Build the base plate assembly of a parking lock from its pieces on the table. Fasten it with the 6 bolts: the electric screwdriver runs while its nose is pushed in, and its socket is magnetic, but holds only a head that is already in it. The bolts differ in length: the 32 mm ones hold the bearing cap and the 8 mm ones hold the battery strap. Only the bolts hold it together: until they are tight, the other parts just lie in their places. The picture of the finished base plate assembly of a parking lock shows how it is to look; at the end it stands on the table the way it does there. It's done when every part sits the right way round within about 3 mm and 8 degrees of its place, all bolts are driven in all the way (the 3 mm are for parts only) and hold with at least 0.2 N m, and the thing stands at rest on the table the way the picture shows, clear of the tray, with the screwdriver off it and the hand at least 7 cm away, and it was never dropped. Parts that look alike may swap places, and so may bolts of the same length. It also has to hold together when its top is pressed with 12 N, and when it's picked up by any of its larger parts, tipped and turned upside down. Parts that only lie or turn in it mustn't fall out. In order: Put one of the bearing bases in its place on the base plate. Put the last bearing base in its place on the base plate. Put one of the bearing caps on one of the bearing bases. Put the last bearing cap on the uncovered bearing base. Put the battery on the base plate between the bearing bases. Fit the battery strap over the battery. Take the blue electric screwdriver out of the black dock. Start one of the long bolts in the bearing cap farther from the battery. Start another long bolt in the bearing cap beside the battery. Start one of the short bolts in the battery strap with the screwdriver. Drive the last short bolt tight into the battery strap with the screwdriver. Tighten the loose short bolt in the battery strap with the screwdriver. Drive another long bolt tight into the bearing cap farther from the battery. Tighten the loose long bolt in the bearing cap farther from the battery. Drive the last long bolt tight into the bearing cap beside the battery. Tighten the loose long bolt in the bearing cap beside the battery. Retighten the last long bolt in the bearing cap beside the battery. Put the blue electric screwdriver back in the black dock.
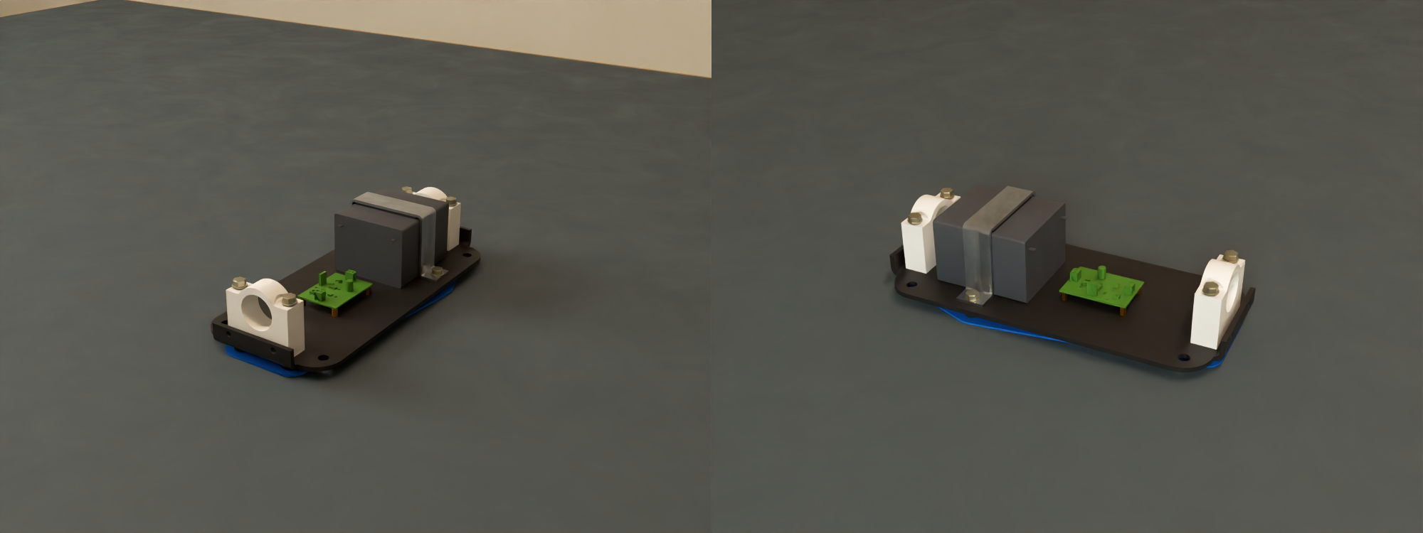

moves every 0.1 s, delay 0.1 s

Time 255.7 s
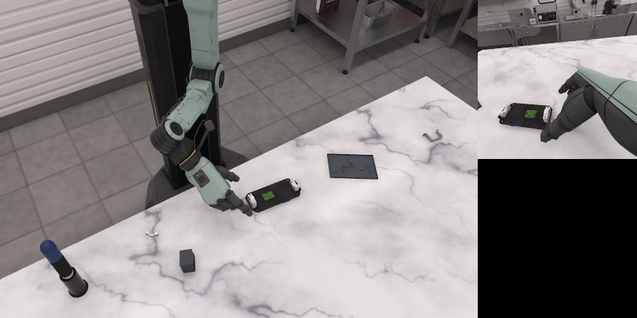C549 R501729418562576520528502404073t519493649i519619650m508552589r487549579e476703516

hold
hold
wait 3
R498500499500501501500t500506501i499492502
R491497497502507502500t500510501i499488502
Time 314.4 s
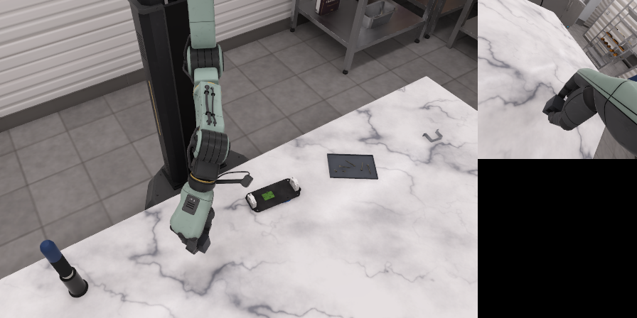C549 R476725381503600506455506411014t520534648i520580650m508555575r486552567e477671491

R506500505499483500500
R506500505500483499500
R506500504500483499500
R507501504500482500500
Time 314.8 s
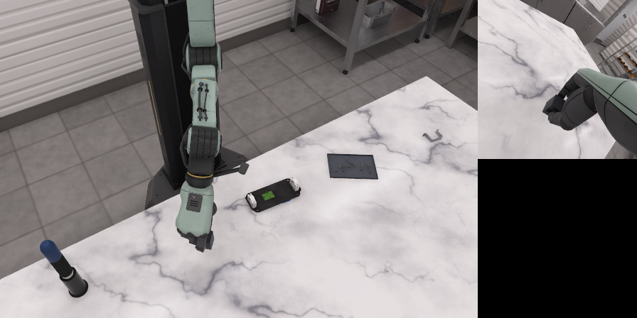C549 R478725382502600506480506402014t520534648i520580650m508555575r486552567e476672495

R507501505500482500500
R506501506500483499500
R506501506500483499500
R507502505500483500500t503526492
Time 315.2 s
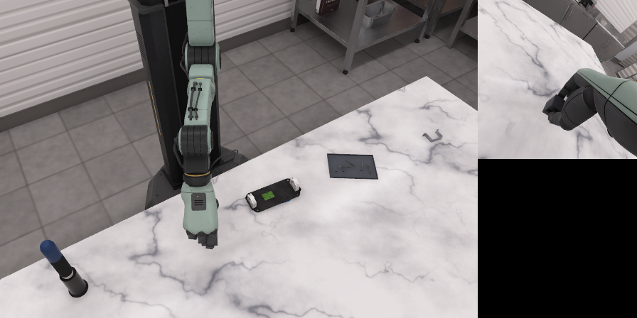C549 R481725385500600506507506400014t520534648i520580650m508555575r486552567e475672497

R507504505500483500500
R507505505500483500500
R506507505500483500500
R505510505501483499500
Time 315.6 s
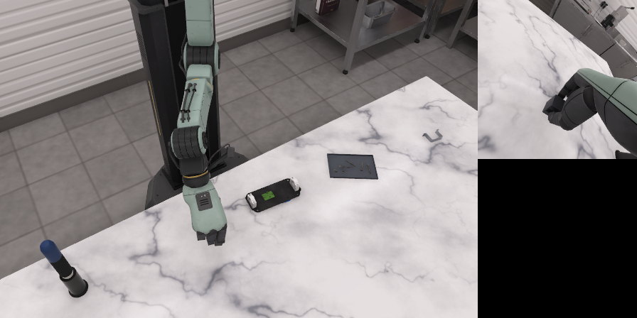C549 R484727387498600505533506406014t520534648i520580650m508555575r486552567e474672496

R505513504501485499500
R503514503500491500500
R501513503
R501508502
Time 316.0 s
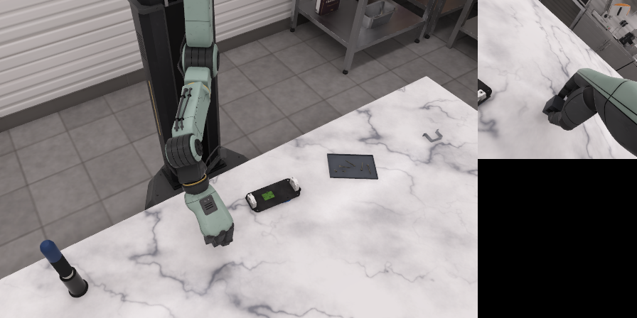C549 R486732388497600505552506415014t520534648i520580650m508555575r486552567e474672494

hold
hold
hold
hold
hold
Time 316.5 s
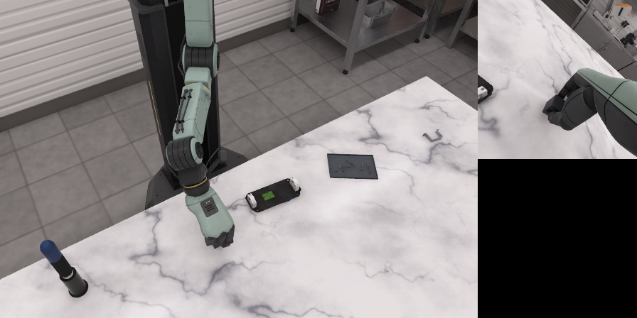C549 R486734389497600505552506415014t520534648i520580650m508555575r486552567e474672495

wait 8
Rt502526492
hold
hold
hold
hold
hold
hold
R500502501
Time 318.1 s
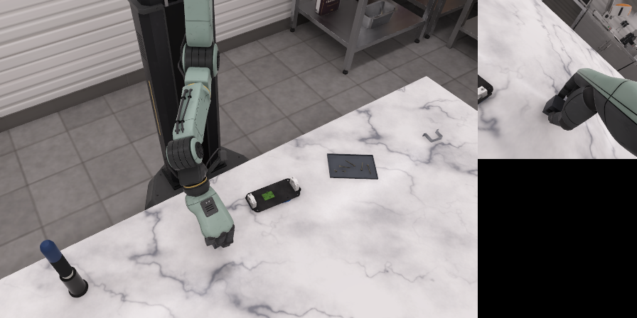C549 R486734389497600505552506415014t519534648i520580650m508555575r486552567e474672495

R499504502
R499506502
R500506501500500499500
R500505501
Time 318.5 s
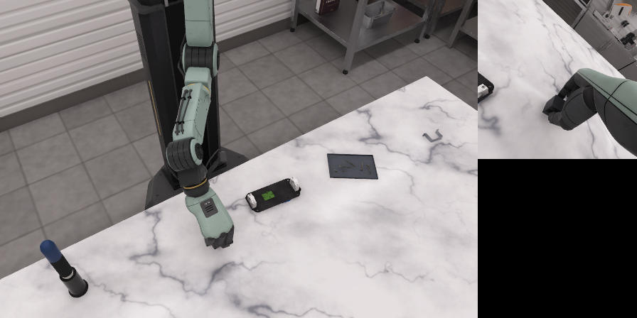C549 R486736389497600505552506415014t519534648i520580650m508555575r486552567e474672495

R499503500
R500502500
R500501500
hold
hold
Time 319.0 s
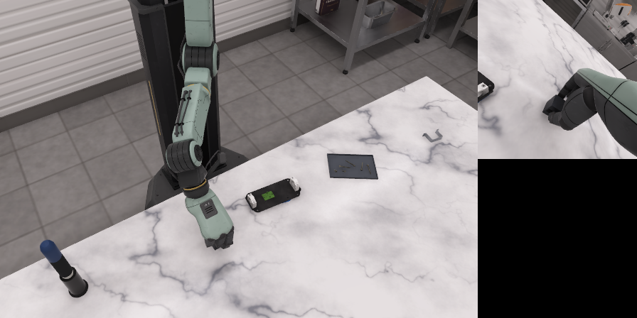C549 R486738389498600505552505415014t519534648i520580650m508555575r486552567e474672495

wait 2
Rt503525492
Rt501512497i502488497
Rt500499500i500500501
Ri500501500
hold
Rt500499500i500500499
R500501500i500501500
Rt500494500i499505500m500500501r500499501
Rt500492500i499507500m500499506r500498506
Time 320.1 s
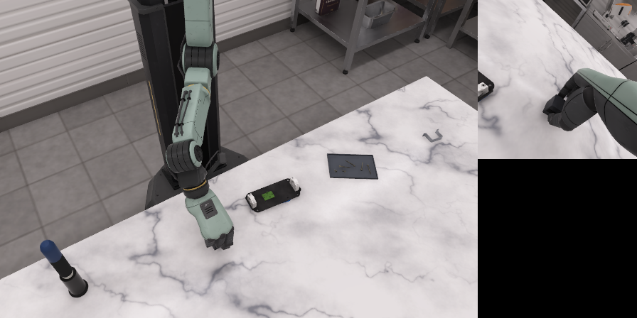C549 R486738389498600505552505415018t519531649i520582650m508555575r486552567e474672495

Rt500495500i499505500m500499507
Ri500501500m500500507r500499506
Ri500498500m499500507r500499506
Rm499499506r500499506
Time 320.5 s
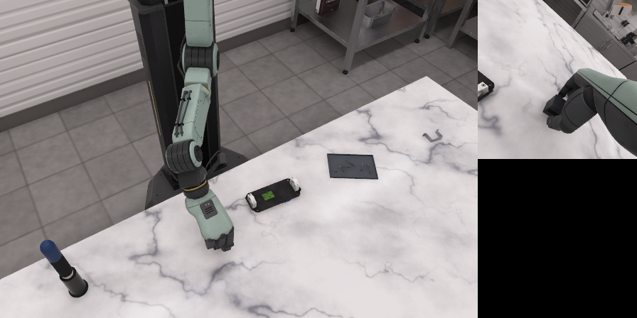C549 R486738389498600505552505415027t519525649i519588650m508554582r486550573e474672495

Ri500499500m500499505
Rm500500502r500500502
Rm500500502
hold
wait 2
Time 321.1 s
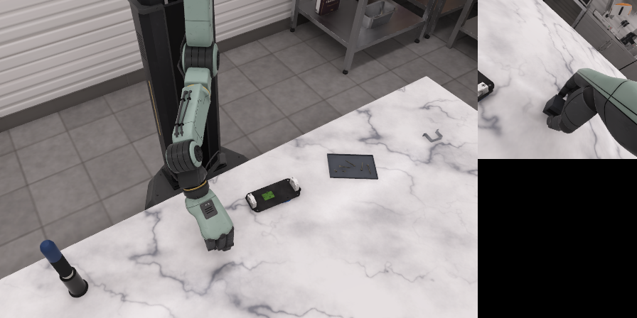C549 R486738389498600505552505415025t519525649i519587650m508552589r486549579e474672495

hold
R500496500
R501487500
R501479500500501500500
R500477501500505499500
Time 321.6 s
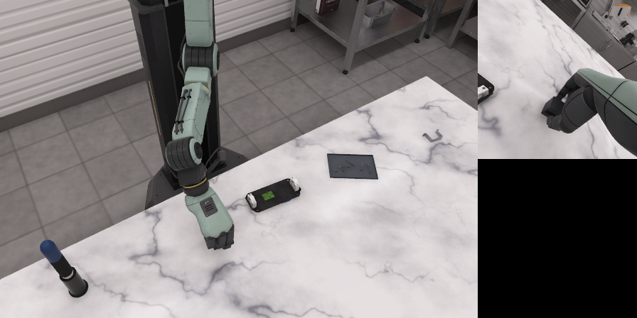C549 R486734389498600505552505414025t519525649i519587650m508552590r486549579e474672495

R499481502499510497500
R499488502498513495500
R499494501498515495500t500497500i500503500
R499496501498516495500t500494500i500506500
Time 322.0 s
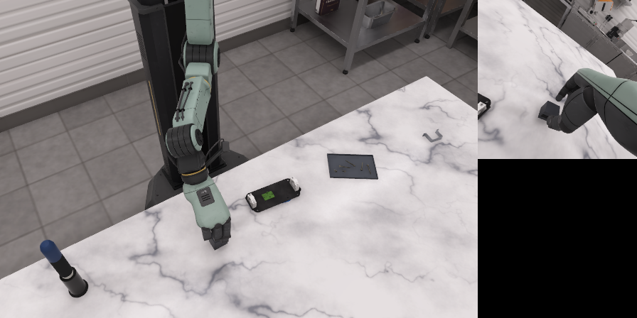C549 R486727390504600503537501407025t519525649i519587650m508552590r486549579e474672499

R499496502498517495500t500497500i500503500
R499496502497517495500t501496500i500503500
R499496502497516495500
R499496503498516495500
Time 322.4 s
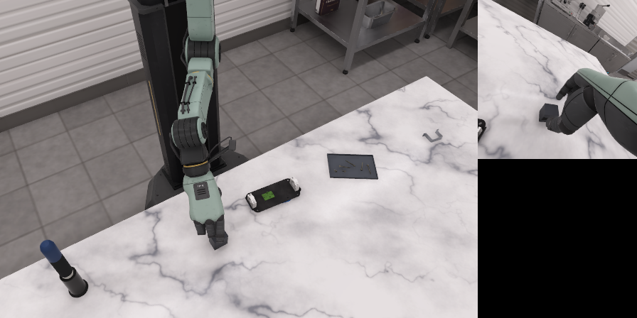C549 R486725390512599497512496401033t519520649i520592650m508552590r486549579e475673506

R499497503498517495500t500499500
R499497502497517495500
R500498503497516495500
R500498504497516495500
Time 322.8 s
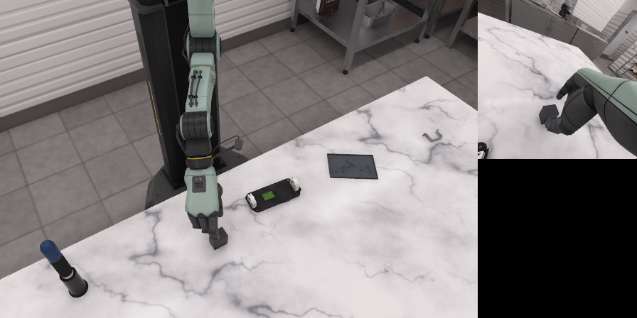C549 R486724391518598490486492401034t520519649i520593650m508552590r486549579e475673512

R500498504498516495500
R499499504498517495500
R499499504498517495500
R499499505498516495500
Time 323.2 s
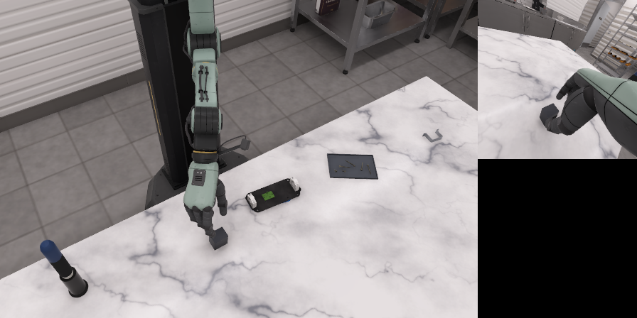C549 R486723393522596481461491408034t520519649i520593650m508552590r486549579e475673518

R500499504497516495500
R500500505498516496500
R500500505498517495500
R500500505498517495500
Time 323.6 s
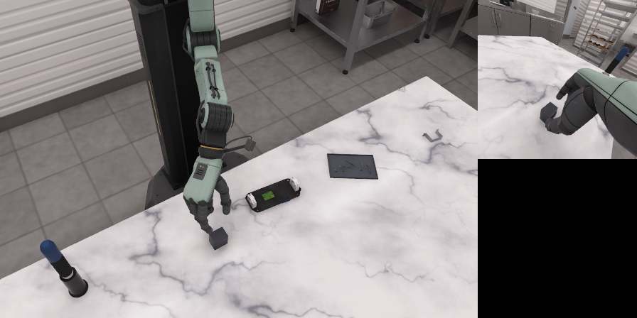C549 R486723395523593472439492421034t520519649i520593650m508552590r486549579e474673521

R499500506498516495500
R499500506497516495500
R499501507498516495500
R500502508499515496500
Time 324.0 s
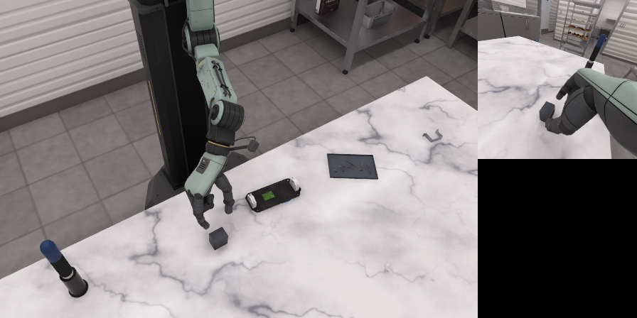C549 R485722397523590462421494439034t520519649i520593650m508552590r486549579e473673523

R500504508499511497500
R499507507
R499508505500501499500
hold
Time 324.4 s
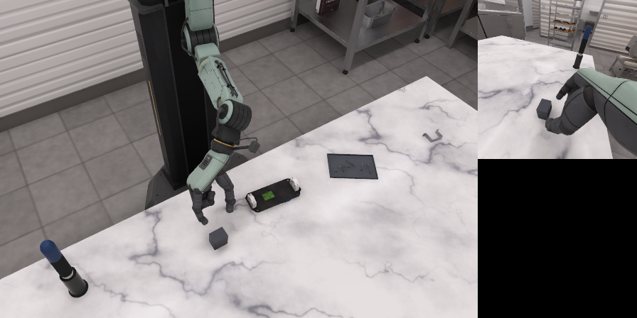C549 R485725400521588458413497450034t520519649i520593650m508552590r486549579e472673523

R500501500
hold
hold
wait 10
R500501496
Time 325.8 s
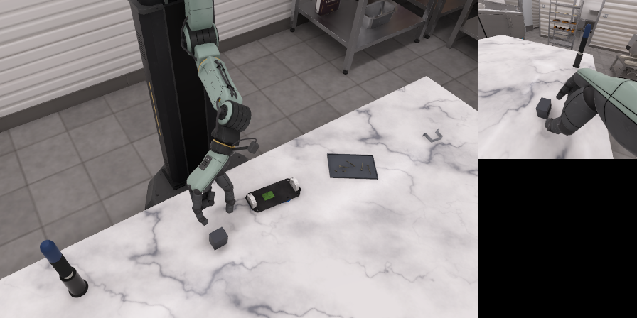C549 R485725400521588458413497450034t520519649i520593650m508552590r486549579e472673524

R501503487
R502508481500499500500
R502517480
R501522484
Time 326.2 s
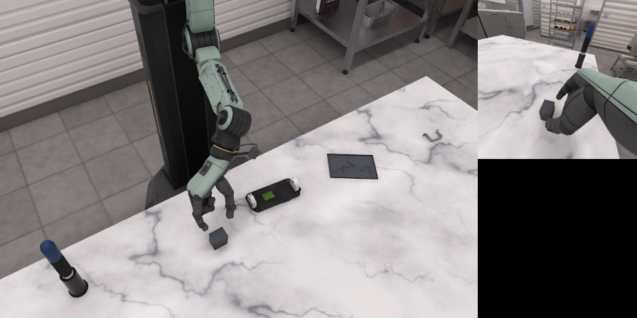C549 R485727395521588458414497450034t520519649i520593650m508552590r486549579e473673519

R500521491
R500517497500500500500
R500512500
R500508500
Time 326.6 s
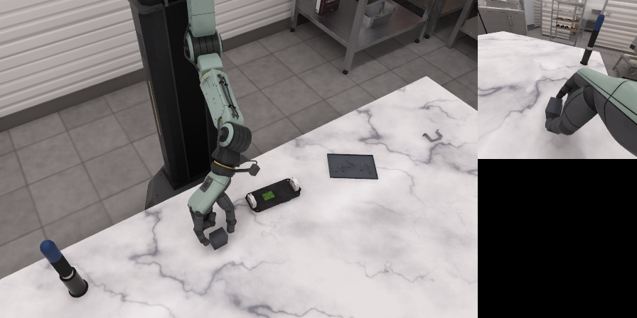C549 R486736390522588459414497449034t520519649i520593650m508552590r486549579e475673514

R500504500
hold
Rt500501500i500499500
Rt500505500i500496500
Rt500508500i500492500
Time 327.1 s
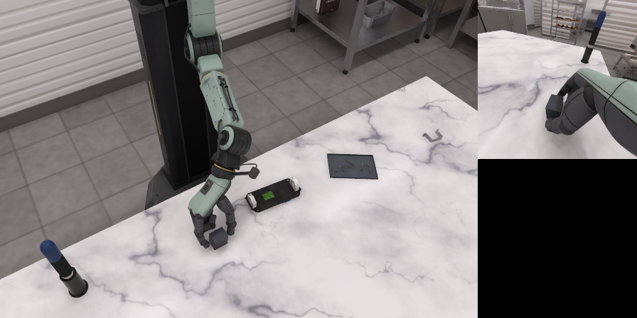C549 R486738390522588459414497449034t520519649i520593650m508552590r486549579e475673514

Rt500510500i501490500
Rt500511500i501490500
Rt500504499i500495499m500500499
Rt501512497i501486497m500500497r500500497
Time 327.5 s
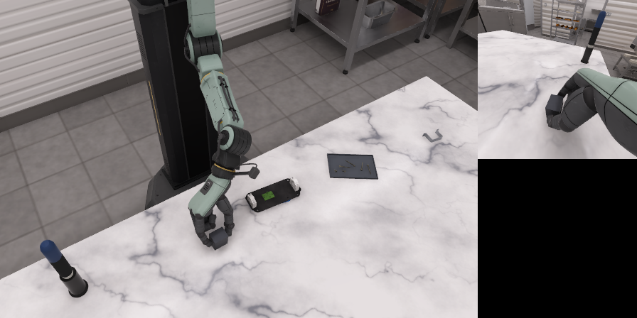C549 R486738390522588459414497449021t520528649i520585650m508552590r486549579e475673514

Rt502522494i503477493m500500496
Rt502526492i504475492m500500496r500500496
Rt502528492i504473492m500500496r500500497
Rm500500496r500500497
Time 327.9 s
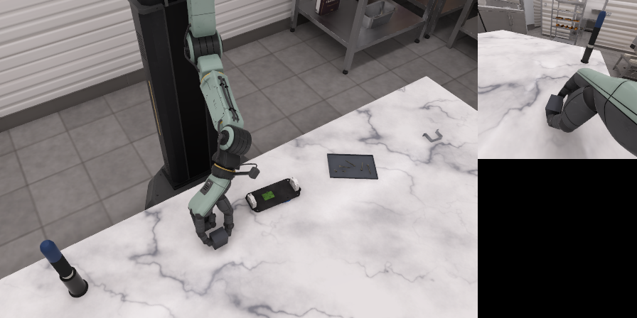C549 R486738390522588459414497449019t520529648i520583650m508552586r487549576e475673514

Rm500500496r500500497
Rm500500496r500501497
Rm500500496r500501497
Rm500500496r500501497
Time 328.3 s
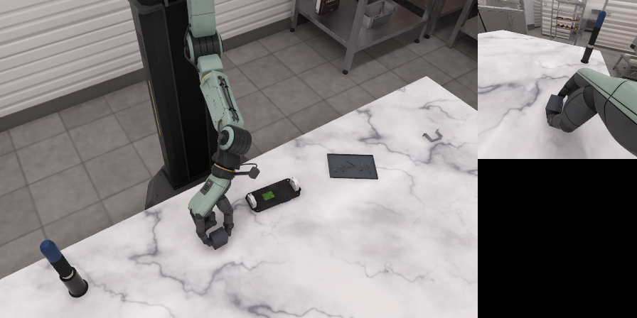C549 R486738390522588459414497449019t519529648i520583650m508553581r487549572e475673514

Rm500501497r500501497
Rm500501498
Rm500501499r500501498
R500498500r500501499
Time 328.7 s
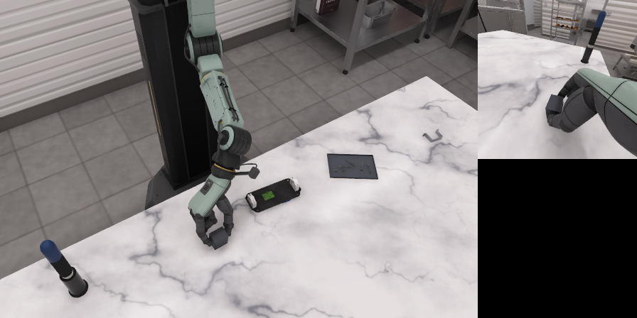C549 R486738390522588459414497449020t519529648i520583650m508553576r486551568e475673514

R502492502500499501500
R505485504501498503500
R510480508502495507500
R516480512504491512500
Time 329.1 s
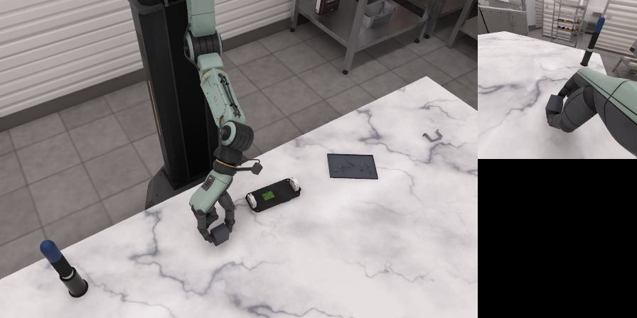C549 R487734392519590460415495447020t519529648i520583650m508554576r486551568e475673515

R518484514504489514500
R518489513504489514500
R518492513504489514500
R518494513505489514500
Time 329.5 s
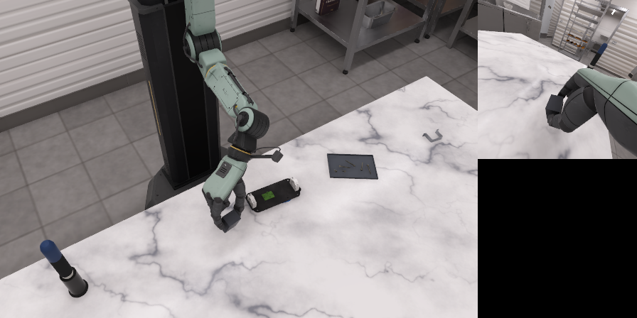C549 R494727398506594467427482434020t519529648i520583650m508554576r486551568e474673517

R518496512505489514500
R518497511504489514500
R517498511504489514500t503527492
R516498511505489513500
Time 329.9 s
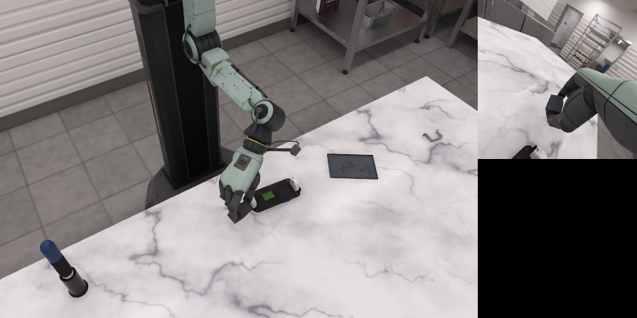C549 R501726404489596473444472422020t519529648i520583650m508554576r486551568e474673516

R516499511505489513500
R516500512504489514500
R515500512504489514500
R515501511505489514500
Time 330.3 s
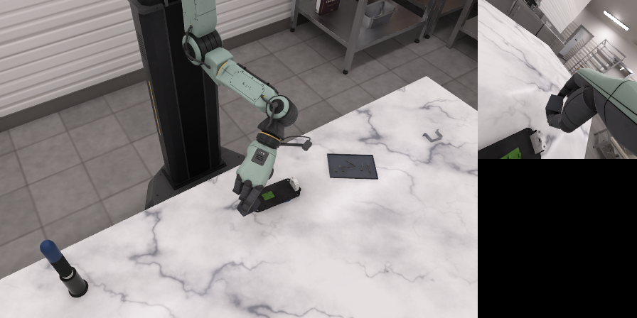C549 R508725409473593477465468412020t519529648i520583650m508554576r486551568e474673515

R515501511505489514500
R514501512505489513500
R514501513505489513500
R514501513504489514500
